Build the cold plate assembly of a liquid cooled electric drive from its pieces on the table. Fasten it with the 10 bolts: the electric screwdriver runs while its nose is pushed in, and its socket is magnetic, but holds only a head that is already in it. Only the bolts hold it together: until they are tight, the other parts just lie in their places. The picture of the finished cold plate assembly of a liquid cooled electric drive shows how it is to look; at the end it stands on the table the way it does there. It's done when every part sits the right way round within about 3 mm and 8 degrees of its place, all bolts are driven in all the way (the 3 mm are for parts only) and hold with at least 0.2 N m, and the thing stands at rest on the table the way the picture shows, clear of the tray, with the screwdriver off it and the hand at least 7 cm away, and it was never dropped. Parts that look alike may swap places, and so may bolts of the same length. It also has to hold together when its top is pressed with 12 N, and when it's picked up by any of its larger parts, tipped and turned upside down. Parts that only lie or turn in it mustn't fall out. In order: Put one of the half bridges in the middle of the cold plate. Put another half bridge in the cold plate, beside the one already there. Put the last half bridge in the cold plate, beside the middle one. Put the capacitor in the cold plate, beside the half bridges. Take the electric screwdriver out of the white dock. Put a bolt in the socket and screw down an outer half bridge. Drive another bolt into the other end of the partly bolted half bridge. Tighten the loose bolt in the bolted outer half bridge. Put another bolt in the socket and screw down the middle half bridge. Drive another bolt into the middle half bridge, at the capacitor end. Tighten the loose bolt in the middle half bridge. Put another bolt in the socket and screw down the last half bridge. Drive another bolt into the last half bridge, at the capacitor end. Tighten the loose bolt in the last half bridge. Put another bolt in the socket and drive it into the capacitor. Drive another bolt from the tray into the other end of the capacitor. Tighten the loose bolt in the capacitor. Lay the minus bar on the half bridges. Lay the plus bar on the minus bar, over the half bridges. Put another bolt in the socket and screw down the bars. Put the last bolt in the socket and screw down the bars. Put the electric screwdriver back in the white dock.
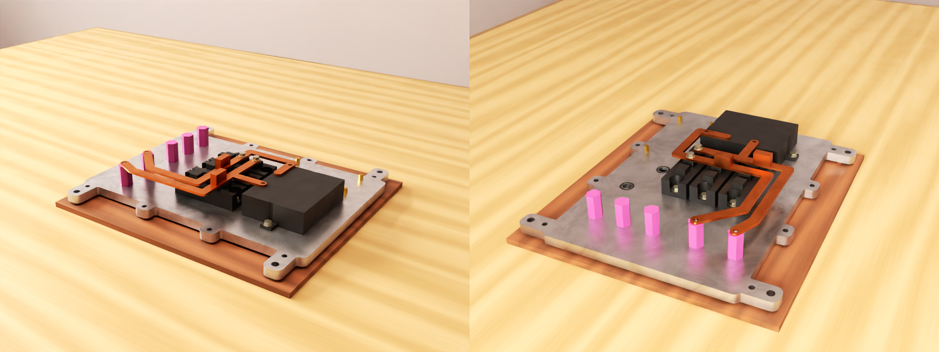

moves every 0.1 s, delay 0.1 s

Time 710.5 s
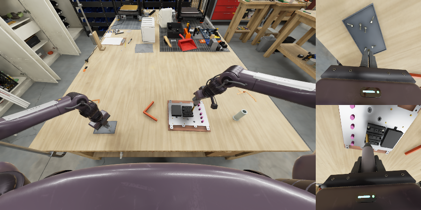C555 R566641359490593535403499474036e617550280 L418670324510600500560494580003e378568268 E500555

L531494513507542492500
R501504498 L532494512508542492500e508499515
L531493512509541492500
L529493511510540492500
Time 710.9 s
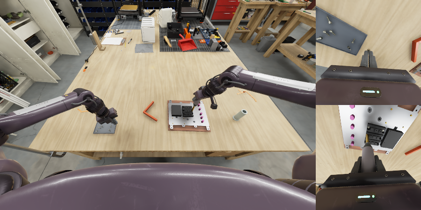C555 R566641359490593536403500474036e617550280 L432668330522598500594479527003e381568274 E500555

L528494511511539492500
L529493512513539492500
L531492513515540491500
L531492513516540491500
